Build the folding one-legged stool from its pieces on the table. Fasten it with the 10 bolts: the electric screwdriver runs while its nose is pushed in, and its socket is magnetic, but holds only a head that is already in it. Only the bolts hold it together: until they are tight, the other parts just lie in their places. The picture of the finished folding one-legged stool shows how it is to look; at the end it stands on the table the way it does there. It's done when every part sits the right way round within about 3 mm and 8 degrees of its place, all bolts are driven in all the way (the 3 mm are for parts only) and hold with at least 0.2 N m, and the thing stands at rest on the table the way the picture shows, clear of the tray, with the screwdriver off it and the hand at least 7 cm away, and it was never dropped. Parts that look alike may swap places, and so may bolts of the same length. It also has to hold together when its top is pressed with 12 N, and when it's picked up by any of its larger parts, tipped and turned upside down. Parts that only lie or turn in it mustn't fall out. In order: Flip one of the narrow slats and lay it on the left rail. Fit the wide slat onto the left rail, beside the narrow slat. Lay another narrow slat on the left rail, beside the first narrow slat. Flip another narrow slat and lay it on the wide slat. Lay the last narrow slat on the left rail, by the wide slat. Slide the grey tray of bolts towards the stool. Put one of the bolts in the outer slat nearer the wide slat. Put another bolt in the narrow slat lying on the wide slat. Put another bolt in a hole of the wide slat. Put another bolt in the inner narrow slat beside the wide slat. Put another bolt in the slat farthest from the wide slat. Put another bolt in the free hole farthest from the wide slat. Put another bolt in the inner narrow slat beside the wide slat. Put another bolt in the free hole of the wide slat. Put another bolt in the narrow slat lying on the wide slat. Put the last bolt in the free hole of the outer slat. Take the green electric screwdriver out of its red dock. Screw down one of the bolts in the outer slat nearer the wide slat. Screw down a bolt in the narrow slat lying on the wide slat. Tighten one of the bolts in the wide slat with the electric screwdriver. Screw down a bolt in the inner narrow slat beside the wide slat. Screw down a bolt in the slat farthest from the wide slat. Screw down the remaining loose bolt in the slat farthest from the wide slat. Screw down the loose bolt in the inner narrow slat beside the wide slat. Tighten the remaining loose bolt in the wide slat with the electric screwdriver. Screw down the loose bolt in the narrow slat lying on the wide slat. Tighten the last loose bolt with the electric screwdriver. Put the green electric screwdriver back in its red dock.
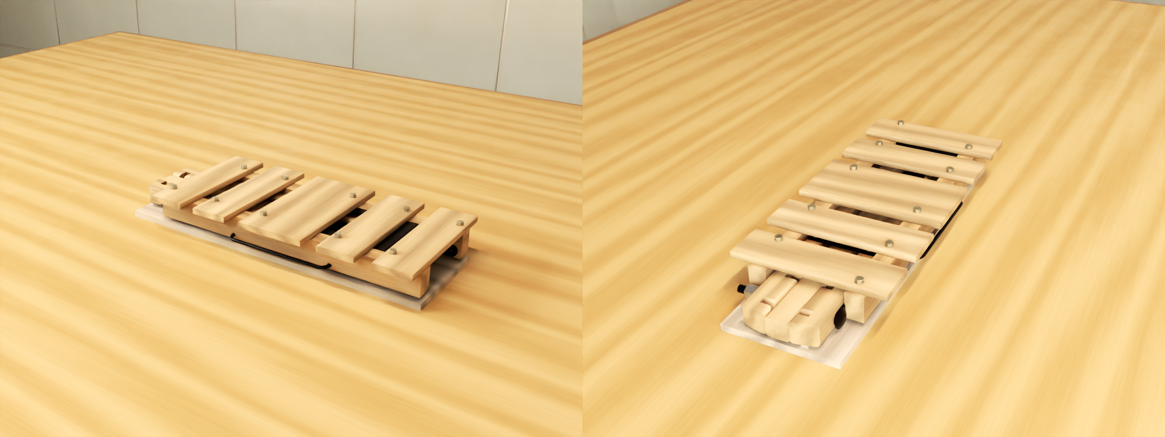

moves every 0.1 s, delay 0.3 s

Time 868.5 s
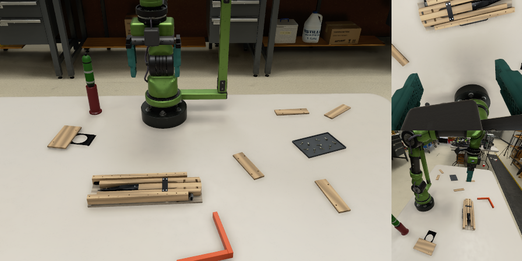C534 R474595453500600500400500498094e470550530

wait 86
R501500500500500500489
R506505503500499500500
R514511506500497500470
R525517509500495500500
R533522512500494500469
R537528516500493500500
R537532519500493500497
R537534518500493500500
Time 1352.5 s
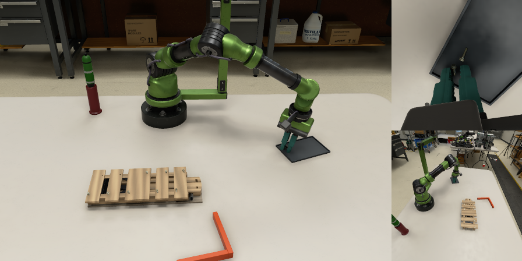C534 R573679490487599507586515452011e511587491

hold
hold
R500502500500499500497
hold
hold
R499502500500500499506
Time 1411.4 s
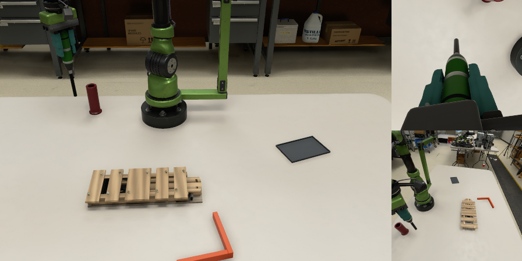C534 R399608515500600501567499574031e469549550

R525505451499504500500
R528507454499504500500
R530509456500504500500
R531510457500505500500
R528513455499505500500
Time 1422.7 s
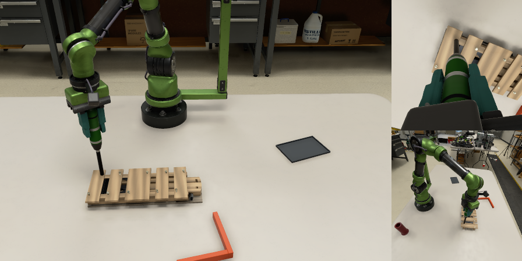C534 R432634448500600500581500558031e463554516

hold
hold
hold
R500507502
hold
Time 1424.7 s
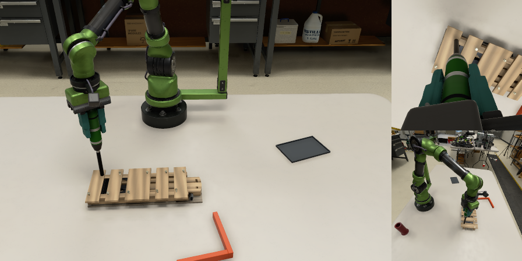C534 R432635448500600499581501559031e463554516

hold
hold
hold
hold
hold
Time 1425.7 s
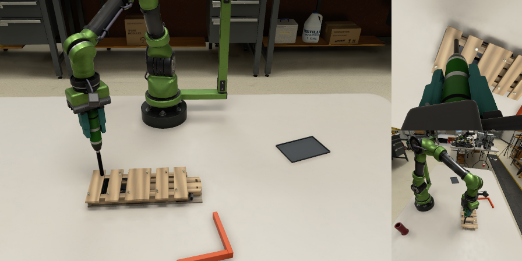C534 R432635448500600499581501558031e463554516

hold
hold
hold
hold
hold
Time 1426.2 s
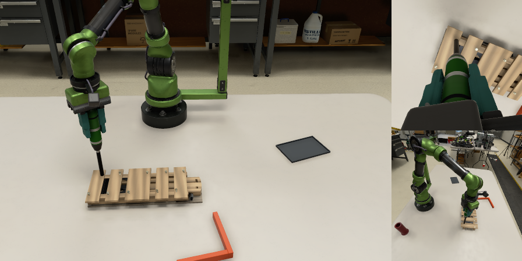C534 R432635448500600499581501558031e463554516

hold
hold
hold
hold
hold
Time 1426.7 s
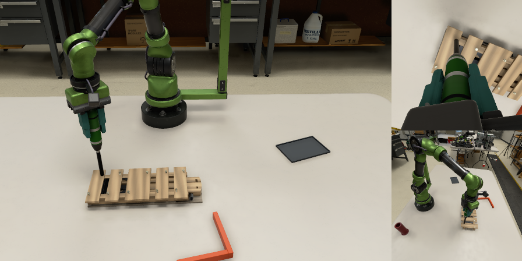C534 R432635448500600499581501558031e463554516

R500503500
R500499500
R499497499501499500500
R499497500500496500500
R499494500500496500500
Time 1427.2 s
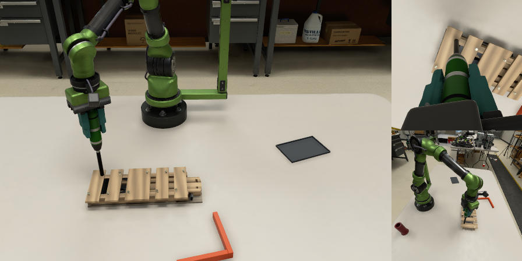C534 R432635448500600499581500558031e463554516

R500489500
R504489499
R511494496500501500500
R517498494500502500500
R520499493500503500500
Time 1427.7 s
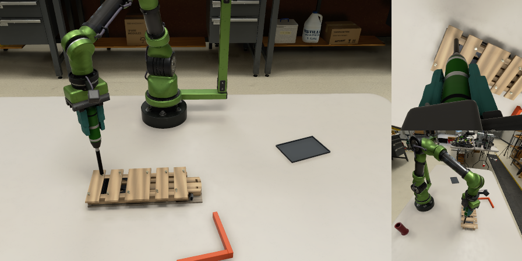C534 R432632448500600500579500562031e463554517

R518499495
R513498496500502500500
R508499498
R504499499
hold
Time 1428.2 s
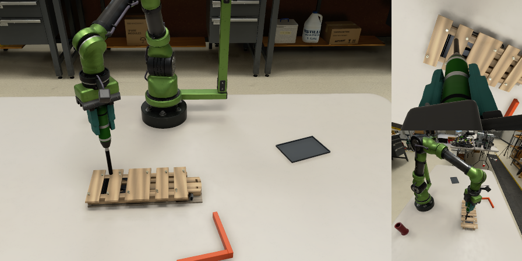C534 R440630446500600500581500559031e465553517

hold
hold
hold
hold
hold
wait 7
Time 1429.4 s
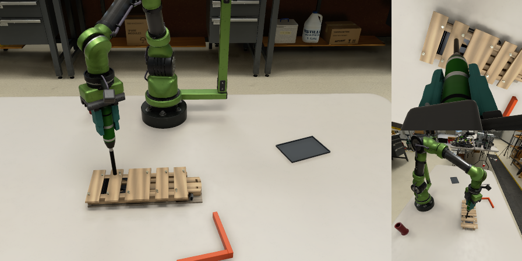C534 R442630445500600500581500558031e465553517

R502500504
R506500509
R507501510
R505502508
R503503505
R501502502
R500502500
R500502500
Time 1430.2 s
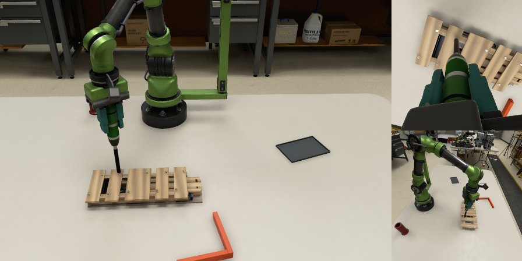C534 R444631449500600500581500558031e466552520

R500502500
R500502501
R500503501
R500504502
hold
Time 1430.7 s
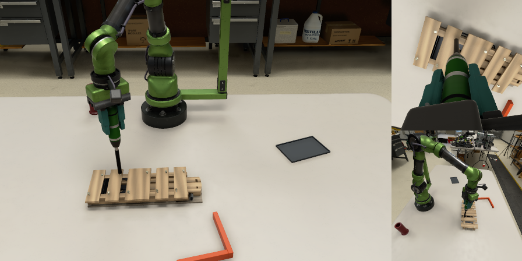C534 R445632449500600500581500558031e466552520

hold
R500502500
R500500500
R500499500
R500499499
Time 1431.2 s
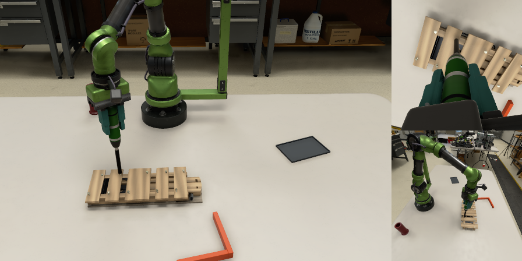C534 R445633449500600499581500558031e466552521

hold
R500498499
R500499500
R500501500
hold
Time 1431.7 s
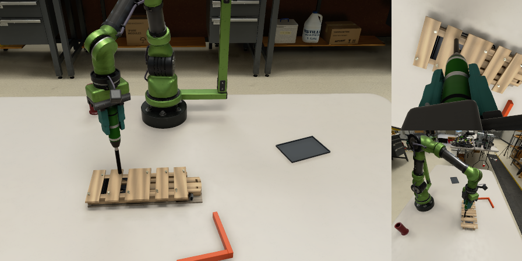C534 R445632449500600500581500558031e466552520

R500501500
hold
hold
hold
hold
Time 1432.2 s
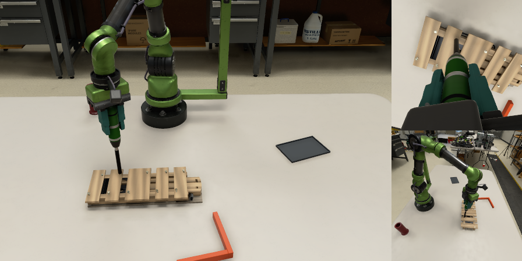C534 R445632449500600500581500558031e466552520

R500502501
R500503502
R500504502
R500505501
R500505501
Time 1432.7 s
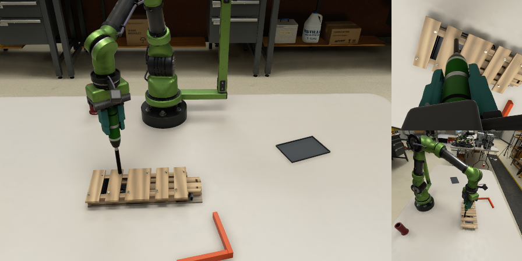C534 R445632449500600500581500558031e466552520

R500505501
hold
hold
hold
hold
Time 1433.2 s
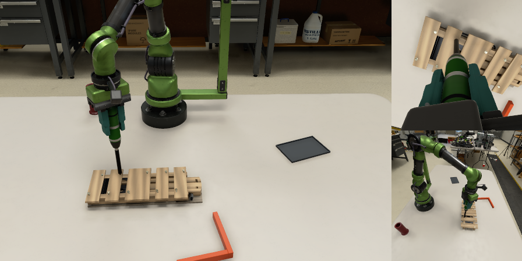C534 R445633449500600499581500558031e466552520

hold
R501504501
hold
hold
hold
